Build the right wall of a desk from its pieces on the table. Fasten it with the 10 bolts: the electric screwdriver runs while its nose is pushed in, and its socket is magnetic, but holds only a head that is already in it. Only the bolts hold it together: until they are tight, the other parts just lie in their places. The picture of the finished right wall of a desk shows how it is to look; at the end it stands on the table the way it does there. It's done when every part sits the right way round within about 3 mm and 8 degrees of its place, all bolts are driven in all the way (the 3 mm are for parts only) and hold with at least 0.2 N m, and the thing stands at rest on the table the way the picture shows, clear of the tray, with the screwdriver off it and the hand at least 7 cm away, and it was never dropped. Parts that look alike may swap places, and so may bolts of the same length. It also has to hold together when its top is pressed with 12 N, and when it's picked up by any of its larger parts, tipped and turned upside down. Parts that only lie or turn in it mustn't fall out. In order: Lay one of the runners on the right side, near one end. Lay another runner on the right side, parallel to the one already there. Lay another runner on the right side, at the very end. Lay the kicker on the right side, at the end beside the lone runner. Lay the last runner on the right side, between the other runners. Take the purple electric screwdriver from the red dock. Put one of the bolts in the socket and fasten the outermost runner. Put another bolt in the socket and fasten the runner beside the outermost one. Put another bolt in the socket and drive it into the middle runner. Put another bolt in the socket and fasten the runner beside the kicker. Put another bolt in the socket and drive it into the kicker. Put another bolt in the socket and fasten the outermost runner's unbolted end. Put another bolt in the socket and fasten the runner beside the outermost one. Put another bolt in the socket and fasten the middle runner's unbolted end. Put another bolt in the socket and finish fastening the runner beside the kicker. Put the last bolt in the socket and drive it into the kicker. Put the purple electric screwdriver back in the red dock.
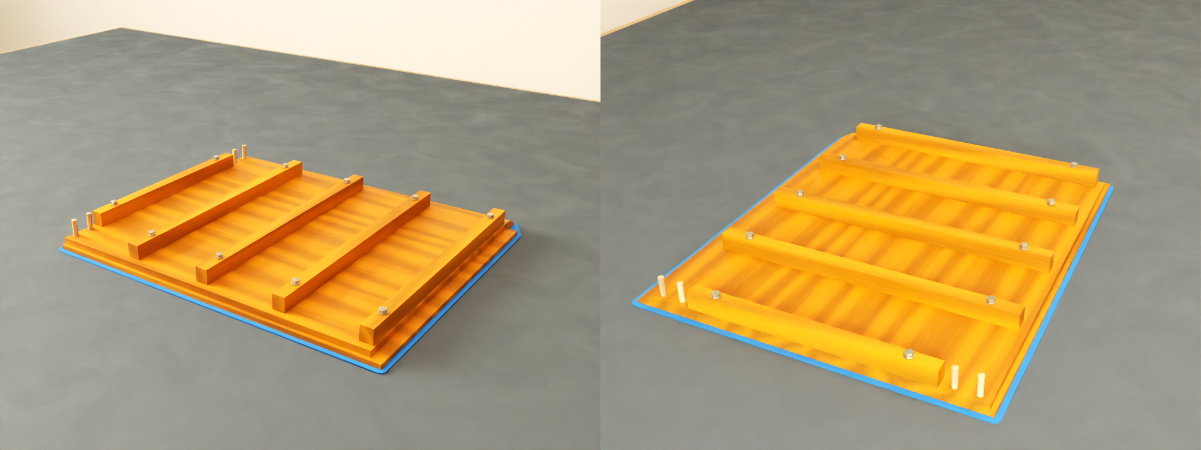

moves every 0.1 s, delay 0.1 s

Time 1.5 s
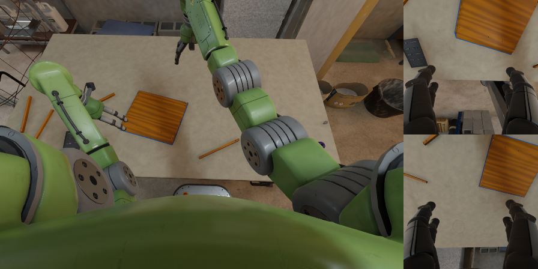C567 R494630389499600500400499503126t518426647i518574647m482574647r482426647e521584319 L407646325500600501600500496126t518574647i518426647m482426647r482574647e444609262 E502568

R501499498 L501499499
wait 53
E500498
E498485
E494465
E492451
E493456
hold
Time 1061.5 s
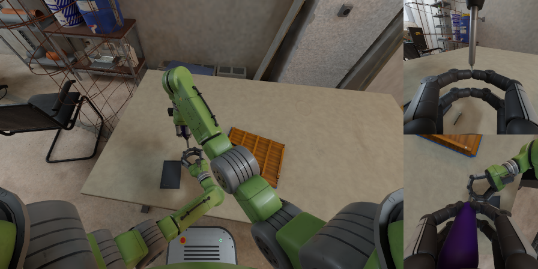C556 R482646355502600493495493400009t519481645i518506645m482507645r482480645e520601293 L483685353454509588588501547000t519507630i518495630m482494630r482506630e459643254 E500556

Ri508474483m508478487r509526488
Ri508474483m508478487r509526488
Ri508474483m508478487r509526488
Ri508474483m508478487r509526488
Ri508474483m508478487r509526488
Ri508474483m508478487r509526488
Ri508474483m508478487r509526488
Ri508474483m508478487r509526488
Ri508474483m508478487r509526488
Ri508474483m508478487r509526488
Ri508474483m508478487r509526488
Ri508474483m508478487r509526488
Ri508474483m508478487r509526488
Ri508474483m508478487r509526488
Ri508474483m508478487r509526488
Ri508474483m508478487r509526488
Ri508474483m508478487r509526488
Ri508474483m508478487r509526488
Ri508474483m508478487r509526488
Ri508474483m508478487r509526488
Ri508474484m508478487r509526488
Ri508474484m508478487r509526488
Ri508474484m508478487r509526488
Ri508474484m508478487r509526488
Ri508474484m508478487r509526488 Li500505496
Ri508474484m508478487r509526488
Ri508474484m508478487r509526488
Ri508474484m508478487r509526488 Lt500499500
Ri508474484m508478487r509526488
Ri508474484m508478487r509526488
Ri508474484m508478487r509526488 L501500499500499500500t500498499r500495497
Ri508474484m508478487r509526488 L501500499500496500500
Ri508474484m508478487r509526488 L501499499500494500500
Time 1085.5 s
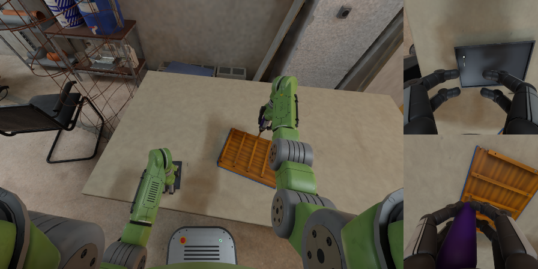C556 R579671382499600499495499400009t519481645i518506645m482506645r482480645e562609306 L463701319501600500512500599036t519526630i518474630m482474631r482526631e449635242 E500556

Ri509476486m508478488r509526488
Ri509476486m508478488r509526488
R500504499i509476486m508478488r509526488
Ri509476486m508478488r509526488
Ri509476486m508478488r509526488
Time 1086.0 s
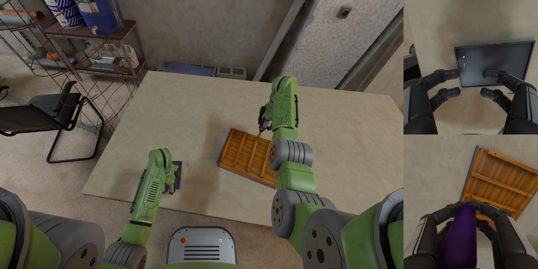C556 R579671382499600499495499400009t519481645i518506645m482506645r482480645e562609306 L463701319501600500512500599036t519526630i518474630m482474631r482526631e449635242 E500556

R499504498i509476486m508478488r509526488
Ri509476486m508478488r509526488
Ri509476486m508478488r509526488
R500504499i509476486m508478488r509526488
Ri509476486m508478488r509526488
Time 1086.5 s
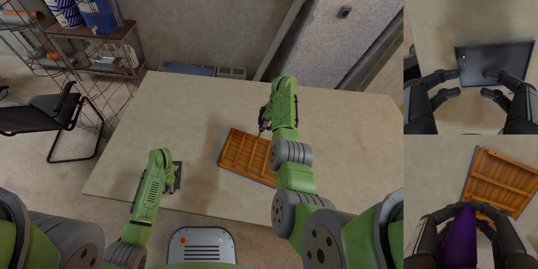C556 R579671382499600499495499400009t519481645i518506645m482506645r482480645e562609306 L463701319501600500512500599036t519526630i518474630m482474631r482526631e449635242 E500556

Ri509476486m508478488r509526488
R500504498i509476486m508478488r509526488
Ri509476486m508478488r509526488
Ri509476486m508478488r509526488
R500504499i509476486m508478487r509526487
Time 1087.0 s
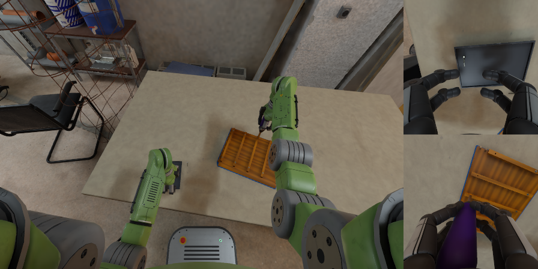C556 R579671382499600499495499400009t519481645i518506645m482506645r482480645e562609306 L463701319501600500512500599036t519526630i518474630m482474631r482526631e449635242 E500556

R500505499i509476486m508478487r509526487
Ri509476486m508478488r509526488
Ri509476486m508478488r509526488
Ri509476486m508478488r509526488
Ri509476486m508478487r509526487
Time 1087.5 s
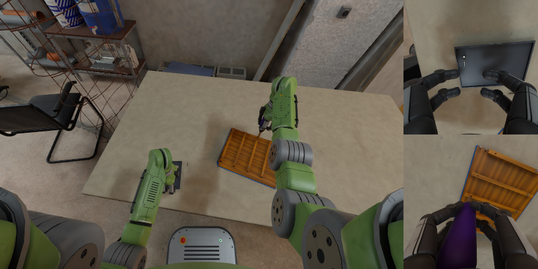C556 R579672382499600499495499400009t519481645i518506645m482506645r482480645e562609306 L463701319501600500512500599036t519526630i518474630m482474631r482526631e449635242 E500556

Ri509476486m508478487r509526487
Ri509476486m508478487r509526487
Ri509476486m508478487r509526487
Ri509476486m508478487r509526487
Ri509476486m508478487r509526487
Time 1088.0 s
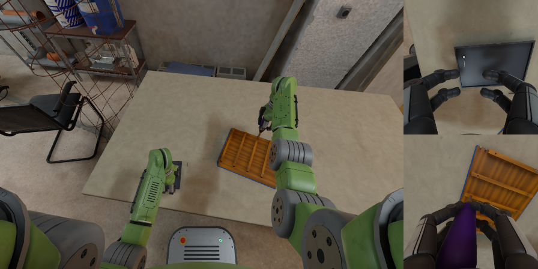C556 R579672382499600499495499400009t519481645i518506645m482506645r482480645e562609306 L463701319501600500512500599036t519526630i518474630m482474631r482526631e449635242 E500556

Ri509476486m508478487r509526487
Ri509476486m508478487r509526487
R500504498i509476486m508478487r509526487
Ri509476486m508478487r509526487
Ri509476486m508478487r509526487
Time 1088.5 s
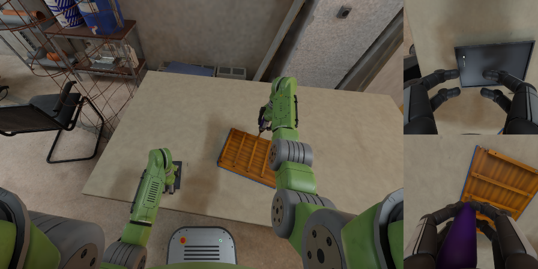C556 R579672382499600499495499400009t519481645i518506645m482506645r482480645e562609306 L463701319501600500512500599036t519526630i518474630m482474631r482526631e449635242 E500556

R500504499i509476487m508478488r509526488
Ri509476487m508478488r509526488
Ri509476486m508478487r509526487
Ri509476486m508478487r509526487
R499504499i509476486m508478488r509526488
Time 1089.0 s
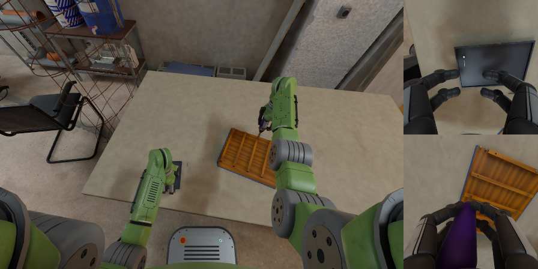C556 R579672382499600499495499400009t519481645i518506645m482506645r482480645e562609306 L463701319501600500512500599036t519526630i518474630m482474631r482526631e449635242 E500556

Ri509476486m508478488r509526488
Rt498517493i509476486m508478488r509526488
R500504498i509476486m508478487r509526487
Ri509476486m508478487r509526487
Ri509476486m508478488r509526488
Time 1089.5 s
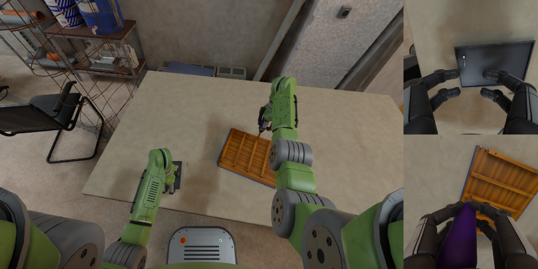C556 R579672382499600499495499400009t519481645i518506645m482507645r482480645e562609306 L463701319501600500512500599036t519526630i518474630m482474631r482526631e449635242 E500556

Ri509476486m508478488r509526488e500513500
Ri509476486m508478488r509526488 Le500500501
Ri509476486m508478488r509526488
Rt500516493m500476485r500526489
hold
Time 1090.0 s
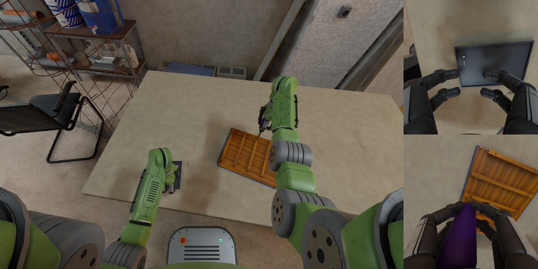C556 R579672382499600499495499400009t519481645i518506645m482507645r482480645e562610306 L463701319501600500512500599036t519526630i518474630m482474631r482526631e449635242 E500556

hold
Rm500476486
hold
hold
hold
Rt498516494
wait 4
R499501499
R498497499
R499492499r501526489
